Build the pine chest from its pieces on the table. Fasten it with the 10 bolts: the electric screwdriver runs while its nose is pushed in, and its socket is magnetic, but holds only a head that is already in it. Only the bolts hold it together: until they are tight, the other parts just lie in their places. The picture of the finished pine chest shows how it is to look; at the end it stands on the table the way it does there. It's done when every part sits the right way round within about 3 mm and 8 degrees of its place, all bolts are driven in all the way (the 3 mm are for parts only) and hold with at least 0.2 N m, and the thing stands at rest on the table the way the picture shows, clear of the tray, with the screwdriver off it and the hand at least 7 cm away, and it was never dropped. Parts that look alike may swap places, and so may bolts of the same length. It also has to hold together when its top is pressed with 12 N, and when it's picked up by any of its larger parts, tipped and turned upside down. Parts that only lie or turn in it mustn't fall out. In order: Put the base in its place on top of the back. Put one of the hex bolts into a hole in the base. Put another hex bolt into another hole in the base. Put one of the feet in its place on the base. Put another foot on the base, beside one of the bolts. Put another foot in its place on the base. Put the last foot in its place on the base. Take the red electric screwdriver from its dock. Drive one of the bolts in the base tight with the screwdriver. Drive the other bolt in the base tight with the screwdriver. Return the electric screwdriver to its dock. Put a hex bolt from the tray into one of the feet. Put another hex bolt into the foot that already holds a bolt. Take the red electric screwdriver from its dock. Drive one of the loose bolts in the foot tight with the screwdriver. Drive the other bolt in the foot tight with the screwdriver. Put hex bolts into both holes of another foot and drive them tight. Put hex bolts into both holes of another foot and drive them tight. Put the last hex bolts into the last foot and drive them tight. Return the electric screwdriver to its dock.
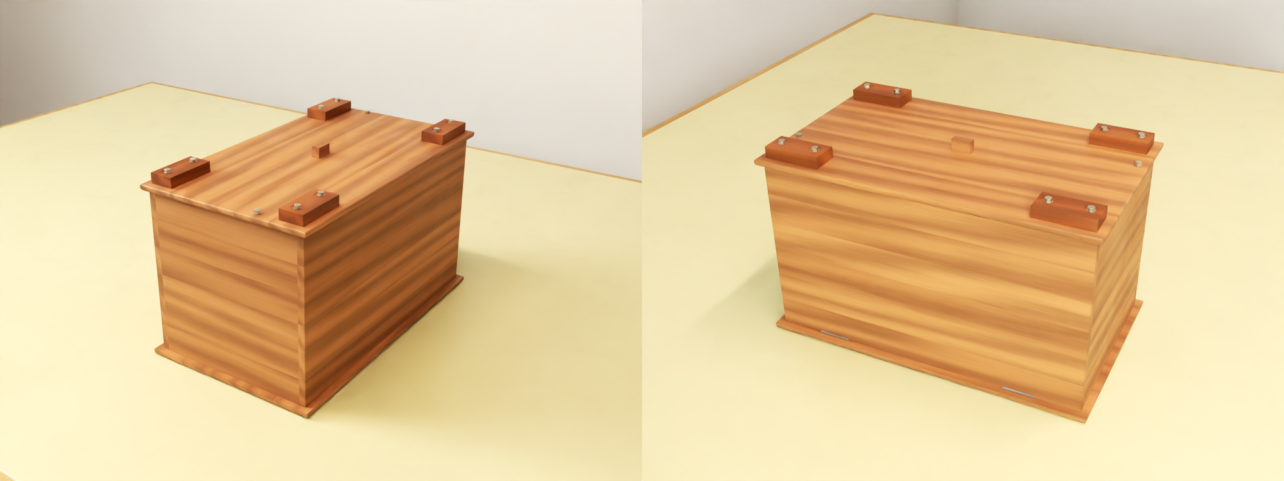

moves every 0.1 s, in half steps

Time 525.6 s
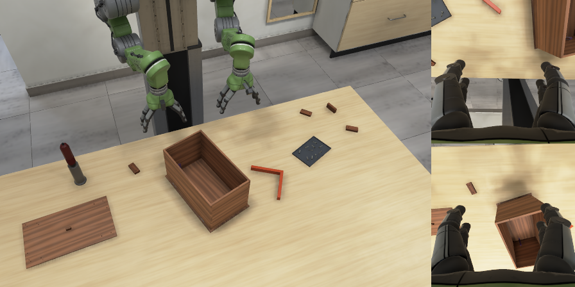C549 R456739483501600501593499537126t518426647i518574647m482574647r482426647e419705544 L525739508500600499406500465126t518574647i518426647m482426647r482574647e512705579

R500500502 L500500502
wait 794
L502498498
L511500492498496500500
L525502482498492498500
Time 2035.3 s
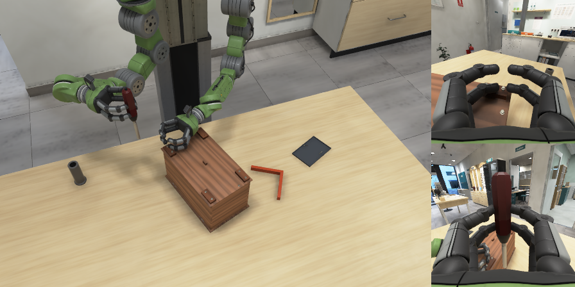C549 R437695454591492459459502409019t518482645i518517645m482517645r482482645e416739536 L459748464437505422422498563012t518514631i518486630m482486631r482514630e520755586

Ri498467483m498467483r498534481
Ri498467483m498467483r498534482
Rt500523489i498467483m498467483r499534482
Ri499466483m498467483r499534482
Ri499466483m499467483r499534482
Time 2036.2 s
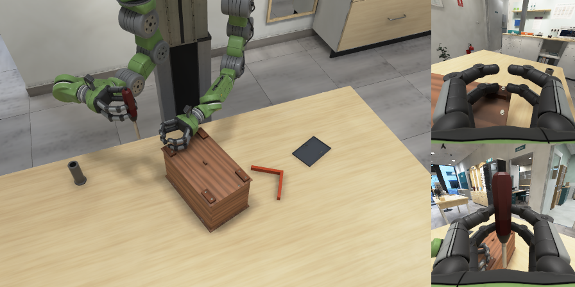C549 R437695454591492459459502409019t519482645i518517645m482518645r482482645e416739536 L459748464437505422422498563012t518514631i518486630m482486631r482514630e520755586

Ri499466482m499466483r499534482
Ri499466482m499466482r499534482
Ri499466482m499466482r499534482
Ri499466482m499466482r499534482
Ri499466482m499466482r499534482
Ri499466482m499466482r499534482
Ri499466482m499466482r499534482
Ri499466482m499466482r499534482
Ri499466482m499466482r499534482
Ri499466482m499466482r499534482
Ri499466482m499466482r499534482
Ri499466482m499466482r499534482
Ri499466482m499466482r499534482
Ri499466482m499466482r499534482
Ri499466482m499466482r499534482
Ri499466482m499466482r499534482
Ri499466482m499466482r499534482
Ri499466482m499466482r499534482
Ri499466482m499466482r499534482
Ri499466482m499466482r499534482
Ri499466481m499466481r499534482
Ri499466481m499466481r499534482
Ri499466482m499466482r499534482
Ri499466482m499466482r499534482
Ri499466481m499466481r499534482
Ri499466481m499466481r499534482
Ri499466481m499466481r499534482
Ri499466481m499466481r499534482
Ri499466481m499466481r499534482
Ri499466481m499466481r499534482
Ri499466481m499466481r499534482
Ri499466481m499466481r499534482
Ri499466481m499466481r499534482
Ri499466481m499466481r499534482
Ri499466481m499466481r499534482
Ri499466481m499466481r499534482
Ri499466481m499466481r499534482
Ri499466481m499466481r499534482
hold
hold
hold
hold
hold
hold
hold
hold
hold
Rt500522490
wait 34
Rr500534483
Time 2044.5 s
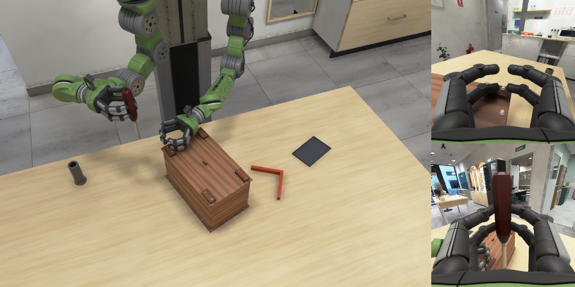C549 R437695454591492459459502409019t519482645i518517645m482517645r482482645e416739536 L459748464437505422422498563012t518514631i518486630m482486631r482514630e520755586

hold
hold
Rr500534482
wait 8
Rt499522490
hold
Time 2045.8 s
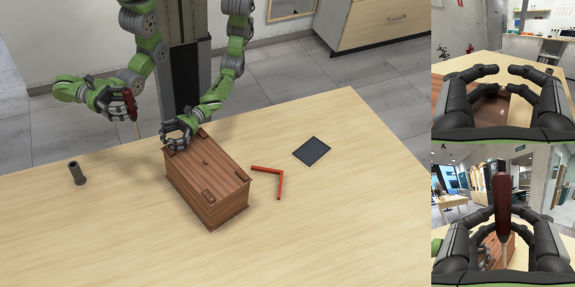C549 R437695454591492459459502409019t518482645i518517645m482517645r482482645e416739536 L459748464437505422422498563012t518514631i518486630m482486631r482514630e520755586

Rt500522490
hold
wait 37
L502492502
L504484501
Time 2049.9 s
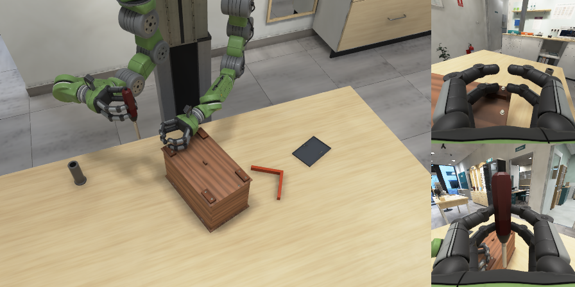C549 R437695454591492459459502409019t518482645i518517645m482517645r482482645e416739536 L459747464437505422422498563012t518514631i518486630m482486631r482514630e520755586

L510472489500498500500
L516462476500496500500
R510500504498496500500 L526456454500492498500
R519504505498494500500 L537460437502486498500
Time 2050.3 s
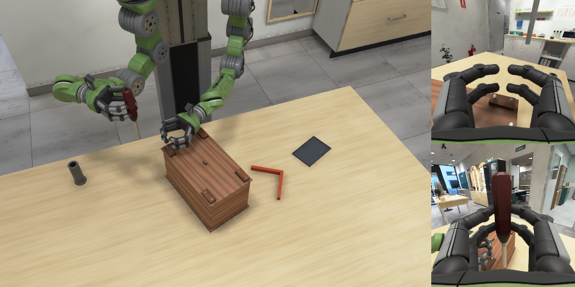C549 R437695454591492460460502408019t518482645i518517645m482517645r482482645e416739535 L462741459439505421420498561012t518514631i518486630m482486631r482514630e519753581

R535514508500488502500 L550470427502482498500
R553524513500484502500 L559480425502482498500
R570534518500480502500 L570488430502482498500
R580542519500478500500m500466480 L581492440502482498500
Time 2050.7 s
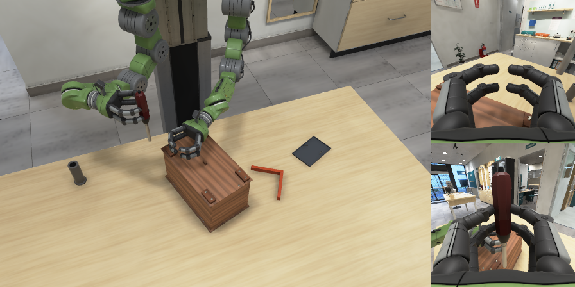C549 R445699455595493468468502405019t518482645i518517645m482517645r482482645e419741536 L472736444448507415415498552012t518514631i518486630m482486631r482514630e518749570

R576544517498478500500 L590498456503484496500
R564544515498482502500 L596500471503484496500
R543536511500486502500i500467482m500466481 L600502484502484498500
R525524508500490502500 L603504490502486498500
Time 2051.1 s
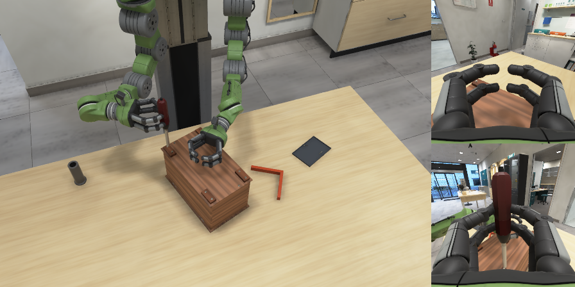C549 R461709458598493483483501401019t518482645i518517645m482517645r482482645e423744537 L493736434459509409409499541012t518514631i518486630m482486631r482514630e522747566

R511512506 L604506497502488498500
L603508501502488498500
L603508505502488500500
L604508507502488500500
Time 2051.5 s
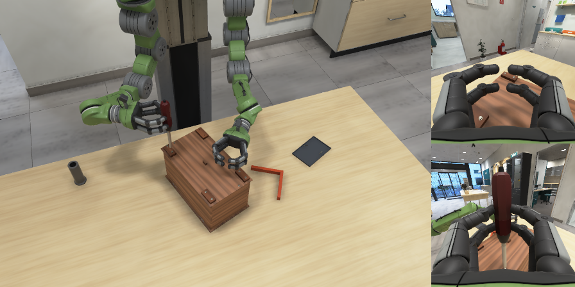C549 R462711459599493485485501401019t518482645i518517645m482517645r482482645e423744537 L515738434467511406406499533012t518514631i518486630m482486631r482514630e526748566

L604508511502488498500
L601510515502488498500
L602510519502488498500
L604510523502488500500
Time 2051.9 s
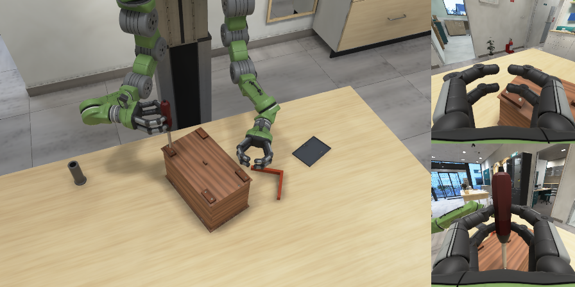C549 R462711459599494485485501401019t518482645i518517645m482517645r482482645e423744537 L537741436475513404403499526012t518514631i518486630m482486631r482514630e531748567

L601512529502490500500
L600514531502490498500
L600514535502488498500
L597516540502488498500
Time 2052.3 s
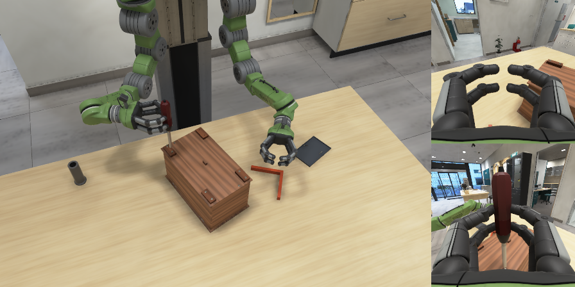C549 R462711459599494485485501401019t518482645i518517645m482517645r482482645e423744537 L558744441482515403402499518012t518514631i518486630m482486631r482514630e535749569

L594518544502488498500
L594518546502488500500
L592518547502488500500
L591518551502486500500
